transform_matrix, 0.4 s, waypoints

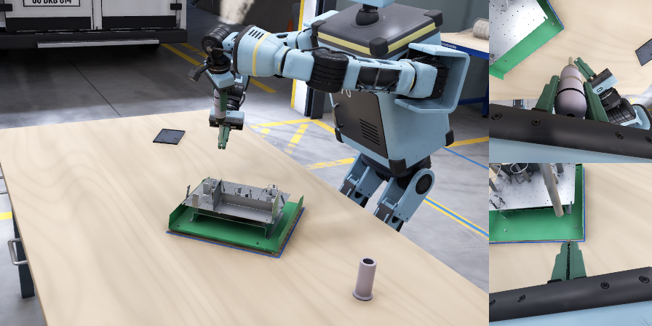R 490 -145 891, 43 62 -66, 83 -56 2, 2. L 544 -61 1062, -21 -28 -94, 1 -96 29, 36. Base. Camera 1226 1378 1546, -44 -81 -39, -89 45 6
right matrix: 0.359 0.829 0.429 0.490 0.555 -0.559 0.616 -0.145 0.750 0.017 -0.661 0.891; gripper: 0.002
left matrix: 0.977 0.010 -0.211 0.544 -0.052 -0.957 -0.284 -0.061 -0.205 0.289 -0.935 1.062; gripper: 0.036
base: 0.000 0.000 0.000

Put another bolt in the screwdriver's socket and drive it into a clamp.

right matrix: 0.359 0.829 0.428 0.490 0.555 -0.559 0.616 -0.145 0.750 0.016 -0.661 0.890; gripper: 0.000
left matrix: 0.974 0.014 -0.225 0.539 -0.057 -0.951 -0.304 -0.081 -0.218 0.309 -0.926 1.052; gripper: 0.000
